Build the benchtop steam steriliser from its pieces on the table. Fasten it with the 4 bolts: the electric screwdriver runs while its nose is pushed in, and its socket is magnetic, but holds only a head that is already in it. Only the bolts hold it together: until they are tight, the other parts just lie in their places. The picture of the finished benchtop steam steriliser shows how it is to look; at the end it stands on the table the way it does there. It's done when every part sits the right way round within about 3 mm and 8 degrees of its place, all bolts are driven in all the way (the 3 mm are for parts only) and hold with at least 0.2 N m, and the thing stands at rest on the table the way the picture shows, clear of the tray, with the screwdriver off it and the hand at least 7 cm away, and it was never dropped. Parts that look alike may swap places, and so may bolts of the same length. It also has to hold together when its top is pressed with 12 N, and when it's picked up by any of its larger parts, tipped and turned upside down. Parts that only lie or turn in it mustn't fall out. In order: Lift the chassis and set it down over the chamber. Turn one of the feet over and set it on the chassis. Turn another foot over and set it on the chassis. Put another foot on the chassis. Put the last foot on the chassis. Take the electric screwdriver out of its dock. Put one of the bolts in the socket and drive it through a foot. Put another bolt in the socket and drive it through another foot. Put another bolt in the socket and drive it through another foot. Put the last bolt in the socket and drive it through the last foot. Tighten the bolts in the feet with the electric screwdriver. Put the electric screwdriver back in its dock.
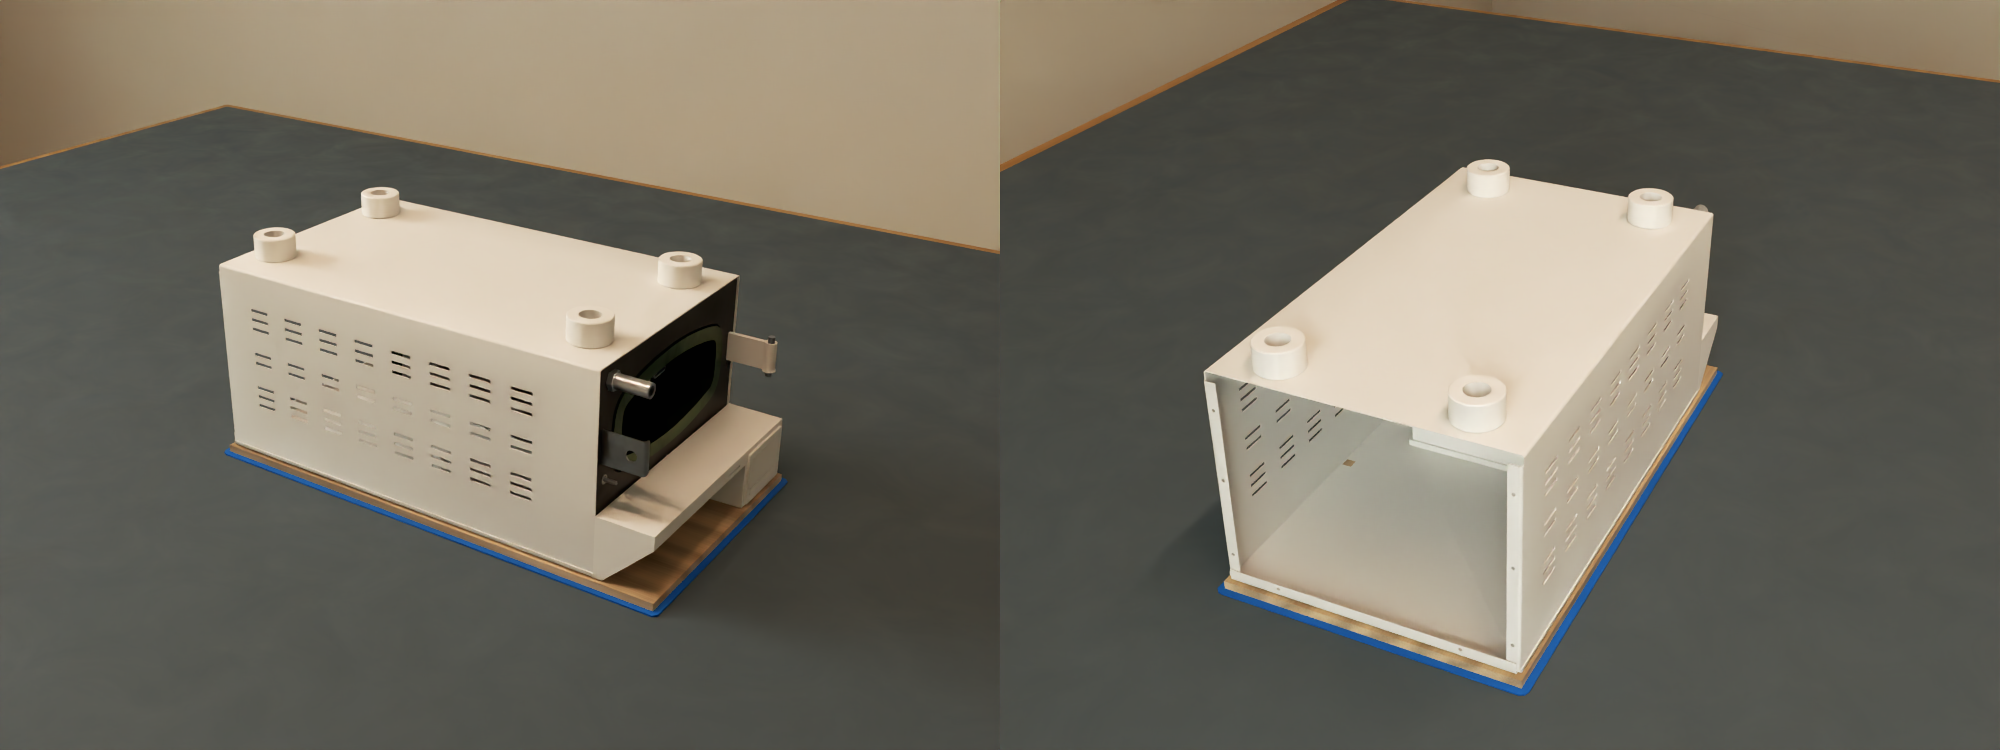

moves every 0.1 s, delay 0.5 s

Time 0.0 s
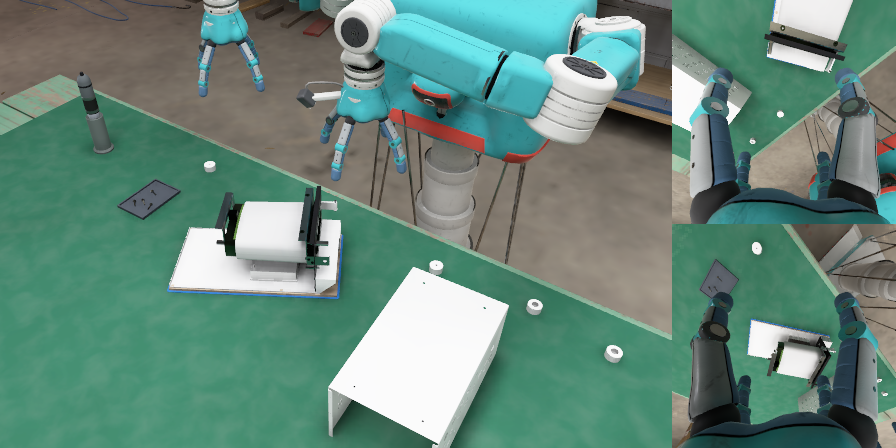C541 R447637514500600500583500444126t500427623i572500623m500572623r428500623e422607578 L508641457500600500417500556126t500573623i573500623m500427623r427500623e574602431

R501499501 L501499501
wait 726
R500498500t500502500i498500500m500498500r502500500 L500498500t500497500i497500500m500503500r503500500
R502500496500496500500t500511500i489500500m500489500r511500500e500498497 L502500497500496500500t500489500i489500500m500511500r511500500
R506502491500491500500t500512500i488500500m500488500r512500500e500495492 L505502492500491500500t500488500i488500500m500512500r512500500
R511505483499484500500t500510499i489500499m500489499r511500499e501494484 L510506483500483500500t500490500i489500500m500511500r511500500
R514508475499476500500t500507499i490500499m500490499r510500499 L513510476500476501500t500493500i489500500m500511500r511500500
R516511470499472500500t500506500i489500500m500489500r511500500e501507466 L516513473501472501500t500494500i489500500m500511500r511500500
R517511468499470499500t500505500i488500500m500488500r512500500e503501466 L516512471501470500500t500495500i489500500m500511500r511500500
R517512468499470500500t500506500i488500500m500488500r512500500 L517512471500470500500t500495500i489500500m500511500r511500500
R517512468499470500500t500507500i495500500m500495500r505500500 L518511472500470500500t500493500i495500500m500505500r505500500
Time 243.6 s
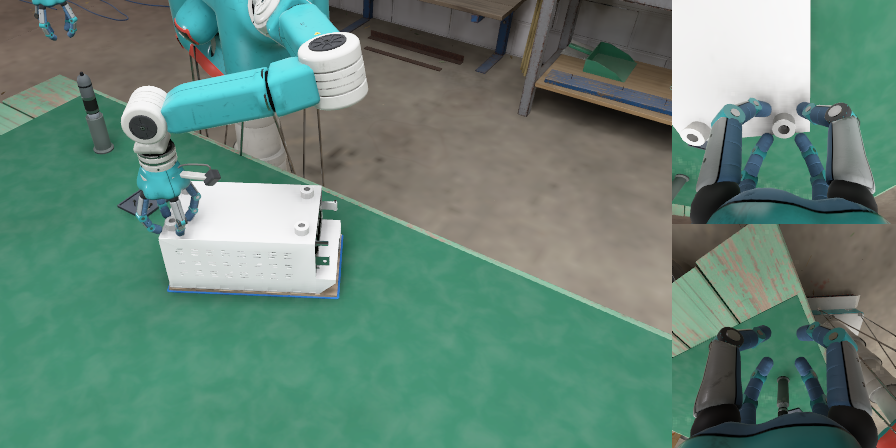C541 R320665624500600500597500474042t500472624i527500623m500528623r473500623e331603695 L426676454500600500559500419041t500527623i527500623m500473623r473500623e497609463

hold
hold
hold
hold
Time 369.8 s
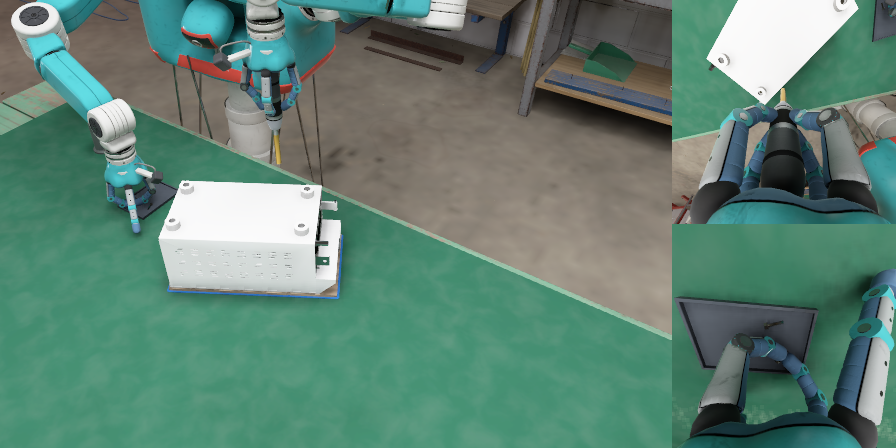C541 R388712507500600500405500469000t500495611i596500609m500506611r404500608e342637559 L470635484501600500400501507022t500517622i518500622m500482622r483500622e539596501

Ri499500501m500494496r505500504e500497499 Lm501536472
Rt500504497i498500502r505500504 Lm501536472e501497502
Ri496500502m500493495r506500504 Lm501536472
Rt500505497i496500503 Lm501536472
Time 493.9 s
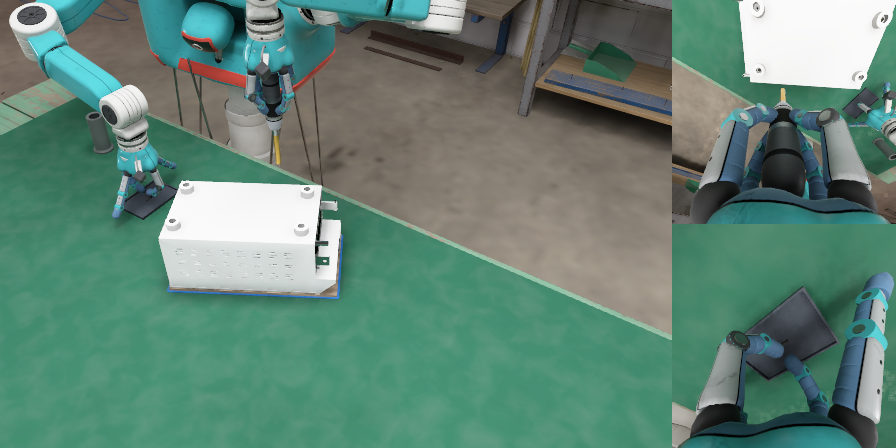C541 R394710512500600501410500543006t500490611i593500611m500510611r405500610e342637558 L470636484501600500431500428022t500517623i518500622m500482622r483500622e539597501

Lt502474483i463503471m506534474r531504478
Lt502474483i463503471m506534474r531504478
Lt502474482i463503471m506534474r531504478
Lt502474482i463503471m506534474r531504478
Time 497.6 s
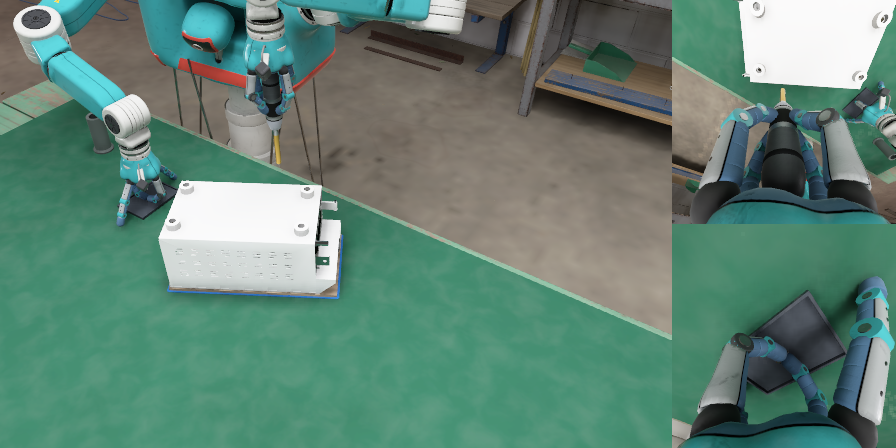C541 R395712512500600501410500543000t500495610i589500614m500506610r413500616e343638558 L470635484501600500431500428022t500517623i518500622m500482622r483500622e539597501

Lt502474483i463503471m506534474r531504478
Lt502474482i463503471m506534474r531504478
Lt502474482i463503471m506534474r531504478
Lt502474482i463503471m506534473r531504478
Lt502474483i463503471m506534474r531504478
Ri494500504 Lt502474483i463503471m506534474r531504478
Lt502474483i463503471m506534474r531504478
Lt502474482i463503471m506534474r531504478
Lt502474482i463503471m506534474r531504478
Lt502474483i463503471m506534474r531504478
Lt502474483i463503471m506534474r531504478
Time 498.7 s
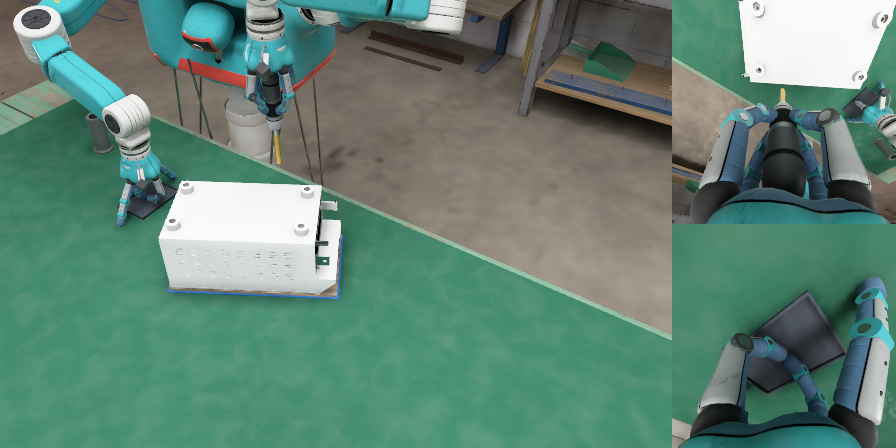C541 R395712512500600501410500543000t500494610i589500614m500506610r413500616e343638558 L470635484501600500431500428022t500517623i518500622m500482622r483500622e539597501

Lt502474483i463503471m506534474r531504478
Lt502474482i463503471m506534474r531504478
Lt502474482i463503471m506534474r531504478
Lt502474482i463503471m506534474r531504478
Lt502474483i463503471m506534474r531504478
Lt502474483i463503471m506534474r531504478
Lt502474483i463503471m506534474r531504478
Lt502474482i463503471m506534474r531504478
Lt502474482i463503471m506534474r531504478
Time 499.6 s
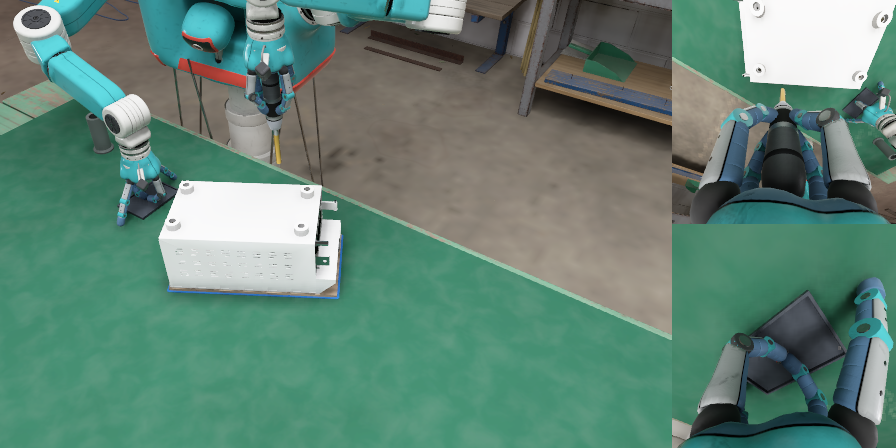C541 R395712512500600501410500543000t500494610i589500614m500506610r413500616e343638558 L470635484501600500431500428022t500517623i518500622m500482622r483500622e539597501

Lt502474482i463503471m507534474r531504478
Lt502474483i463503471m507534474r531504478
Lt502474483i463503471m507534474r531504478
Lt502474482i463503471m507534474r531504478
Lt502474482i463503471m507534474r531504478
Lt502474482i463503471m507534474r531504478
Lt502474483i463503471m507534474r531504478
Lt502474483i463503471m507534474r531504478
Lt502474482i463503471m507534474r531504478
Lt502474482i463503471m507534474r531504478
Lt502474482i463503471m507534474r531504478
Lt502474483i463503471m507534474r531504478
Lt502474483i463503471m507534474r531504478
Lt502474482i463503471m507534474r531504478
Lt502474482i463503471m507534474r531504478
Lt502474482i463503471m507534474r531504478
R500498501 L498498502501501501500t502474483i463503471m507534474r531504478
R500493501 L495499505501502503500t502474483i463503471m507534474r531504478
R499484502499502499500i494500504r506500504 L490500509502502505500t502474482i463503471m507534474r531504478
R499476504498505498500i494500503 L486500513504503508500t502474482i463503471m507534474r531504478
R499474509498511494500i494500503 L483501515504504510500t502474482i463503471m507534474r531504478
R499477514497518490500i494500503 L482501516504505510500t502474483i463503471m507534474r531504478
R499480517496523487500i495500503r499500499 L481501517504505510500t502474483i463503471m507534474r531504478
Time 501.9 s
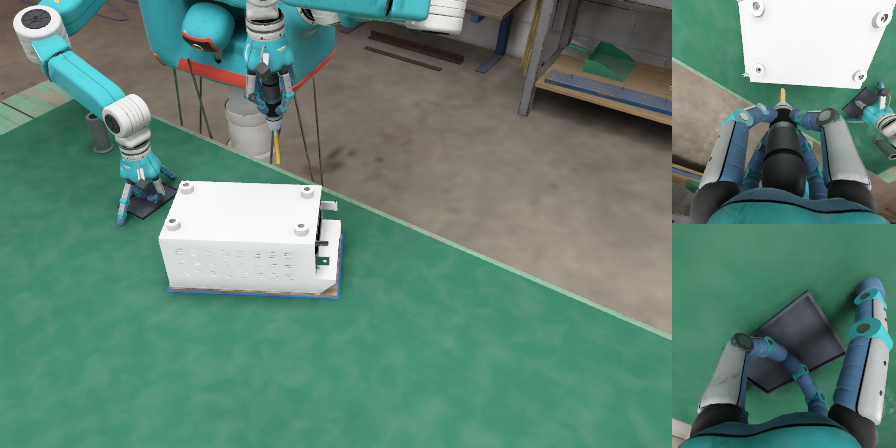C541 R394711512500600501410500543000t500495610i586500616m500506610r415500618e342637558 L469636485499600501430500429022t500517623i518500622m500482622r483500622e539598501

R498481520496526484500 L481501517504505511500t502474482i463503471m507534474r531504478
R498482521498526483500i498500501r499500499 L482502516504505511500t502474482i463503471m507534474r531504478e501502500
R498483520500526482500r502500501 L482502516504504511500t502474482i463503471m507534474r531504478
R498483519501526482500r503500502 L482502517504504511500t502474482i463503471m507534474r531504478
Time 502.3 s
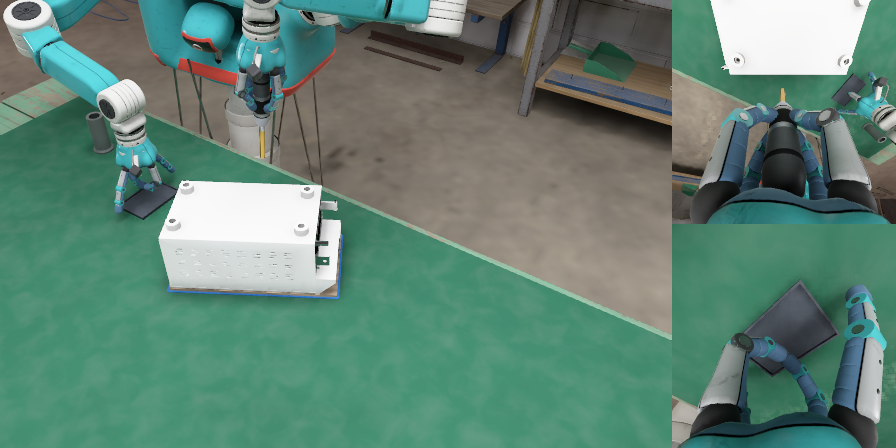C541 R394703515506600498416507554000t500495610i580500620m500506610r419500620e334634561 L463637490488599506427495432022t500517623i518500622m500482622r483500622e539599500

R498484520502525481500 L481502517504504511500t502474482i463503471m507534474r531504478
R498483520503524480500r502500501 L481502517503504511500t502474482i463503471m507534474r531504478
R499483520505524480500r500500499 L482502516503504511500t502474482i463503471m507534474r531504478
R499484520506522479500r499500499 L482503516503504511500t502474482i463503471m507534474r531504478
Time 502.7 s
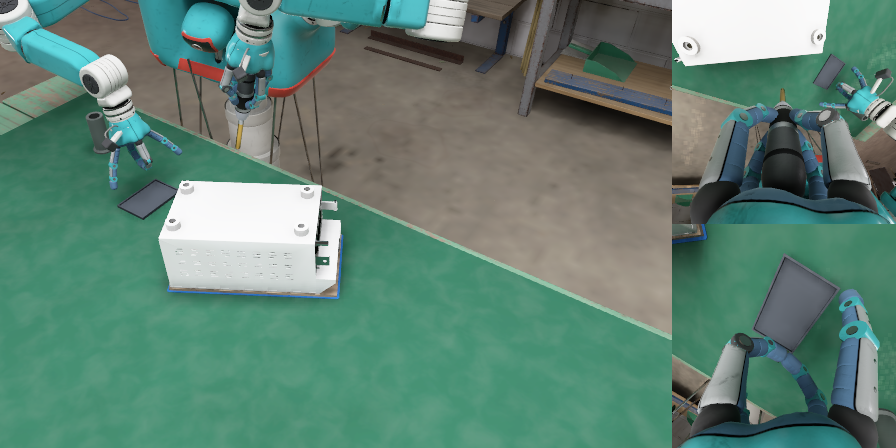C541 R394695523527595487446526580000t500495610i576500622m500506610r418500619e319637573 L454639497473595514423487437022t500517622i518500622m500482622r483500622e539600500

R499486519507521479500r501500500 L482503516502504511500t502474482i463503471m507534474r531504478
R498492516506517483500r503500501 L481502517502504511500t502474482i463503471m507534474r531504478
R499499512504511487500 L481501517502504511500t502474482i463503471m507534474r531504478
R500504507503506492500 L482503516502504511500t502474482i463503471m507534474r531504478
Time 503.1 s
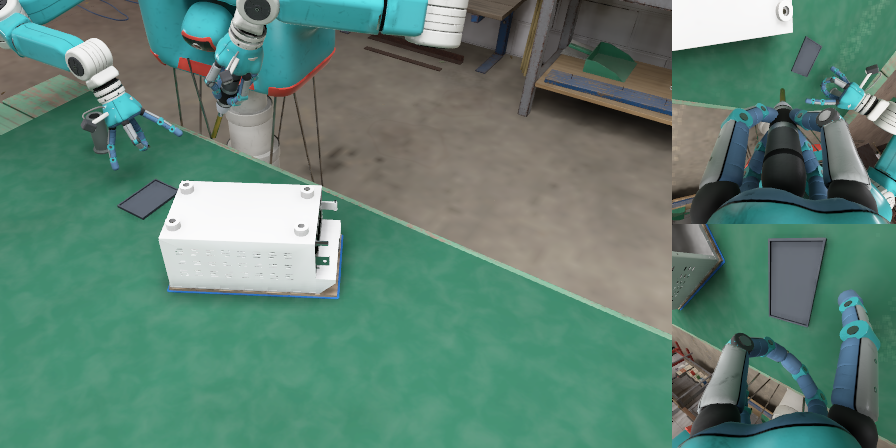C541 R393688531546585476489533594000t500495610i575500622m500506610r421500621e309643588 L445641505459589521422478441022t500517622i518500622m500482622r483500622e539604499

R500507503 L482504516502503511500t502474482i463503471m507534474r531504478e494510495
R500505500e500503501 L482508517502502509500t502474482i463503471m507534474r531504478
L481514518501502506500t502474482i463503471m507534474r531504478e486513491
R500500501 L482519518t502474482i463503471m507534474r531504478
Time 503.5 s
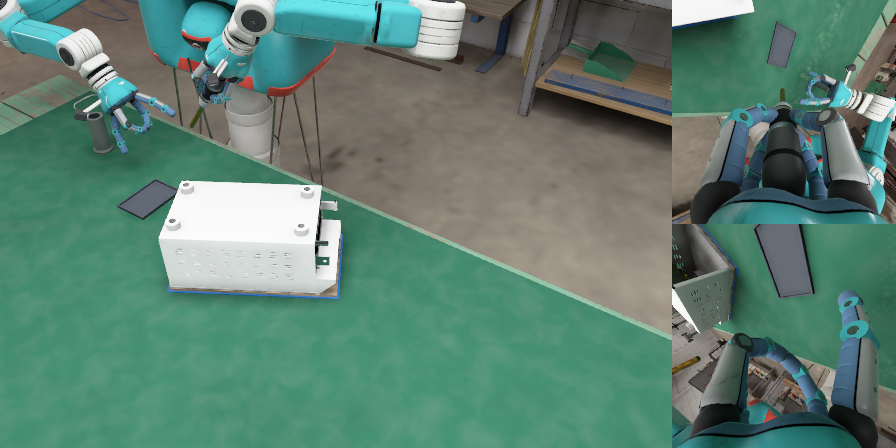C541 R393684538560573468523522595000t500495610i575500622m500506610r423500621e304649602 L436642512446580527423468445022t500517622i518500622m500482622r483500622e537608497

L482517517500500501500t502474482i463503471m507534474r531504478
L486517516t502474482i463503471m507534474r531504478
L489514511t502474482i463503471m507534474r531504478
L491509506t502474482i463503471m507534474r531504478
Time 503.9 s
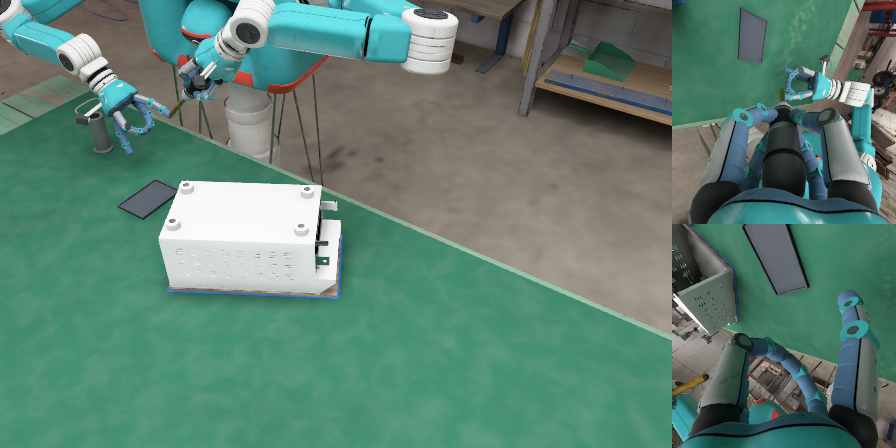C541 R393687539563571467528519594000t500495610i575500622m500506610r424500621e304652603 L428646519437571532426458447022t500517622i518500622m500482622r483500622e532614494

L494505503t502474482i463503471m507534474r531504478
L498501502t502474482i463503471m507534474r531504478
Lt502474482i463503471m507534474r531504478
Lt502474482i463503471m507534474r531504478
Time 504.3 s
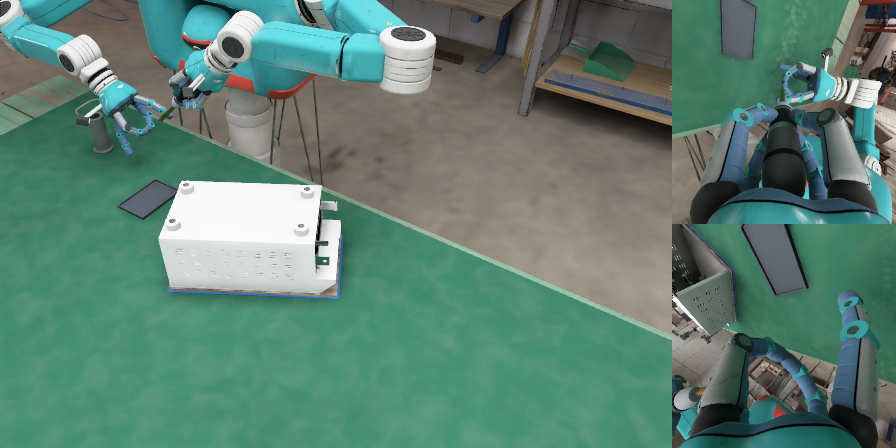C541 R393687539563571467528519594000t500495610i575500622m500506610r424500621e304651603 L420655526436570532427458447022t500517622i518500622m500482622r483500622e524619489

Lt502474482i463503471m507534474r531504478
Lt502474482i463503471m507534474r531504478
Lt502474482i463503471m507534474r531504478
Lt502474482i463503471m507534474r531504478
